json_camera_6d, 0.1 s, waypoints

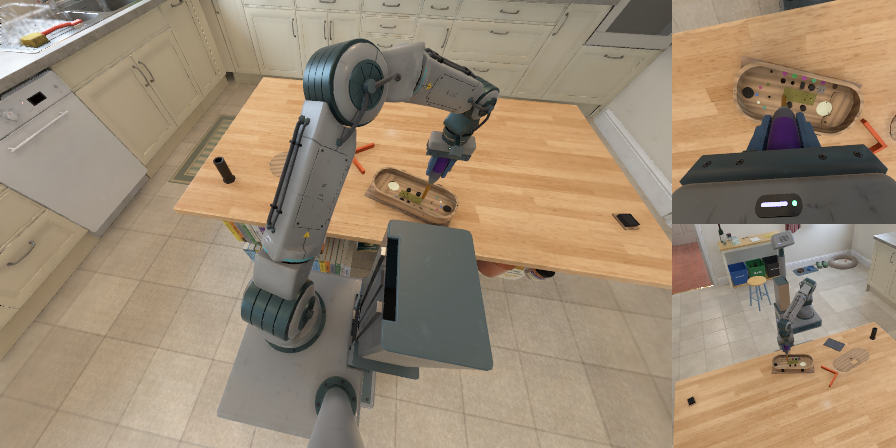R 307 -159 685, 0 53 85, -97 -20 13, 34. Base. Head -80 58. Camera 667, 0 -53 -85
{"arm": {"position": [0.307, -0.159, 0.685], "rotation": [-0.239, 0.825, -0.512, -0.971, -0.202, 0.129], "gripper": 0.034}, "base": [0.000, 0.000, 0.000], "head": [-1.397, 1.014]}

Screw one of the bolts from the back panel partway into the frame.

{"arm": {"position": [0.307, -0.158, 0.688], "rotation": [-0.235, 0.826, -0.512, -0.972, -0.197, 0.129], "gripper": 0.024}, "base": [0.000, 0.000, 0.000], "head": [-1.395, 1.014]}
